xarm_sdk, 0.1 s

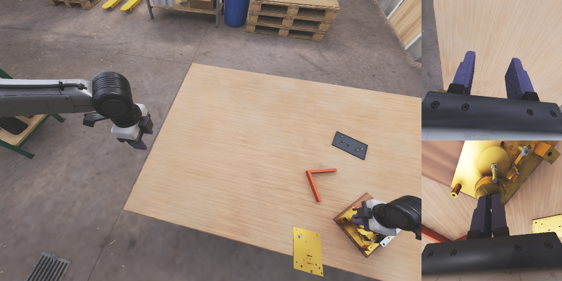R 352 -514 66, -3 -4 -100, -98 20 2, 5. L 450 250 294, 0 0 -100, 100 0 0, 45. Base. Head 8 60. Camera 226 10 720, 50 7 -87, 14 -99 0
right.set_servo_cartesian([352.2, -514.2, 66.1, 179.1, -2.8, -101.5])
right.set_gripper_position(48)
left.set_servo_cartesian([449.5, 250.1, 293.5, -179.9, 0.0, 90.0])
left.set_gripper_position(411)
base.move(0.0, 0.0, 0.0)
head.move(8.3, 59.9)

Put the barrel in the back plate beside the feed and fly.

right.set_servo_cartesian([351.6, -515.1, 61.0, 178.5, -4.2, -101.5])
right.set_gripper_position(4)
left.set_servo_cartesian([449.5, 250.0, 293.5, -179.9, 0.0, 90.1])
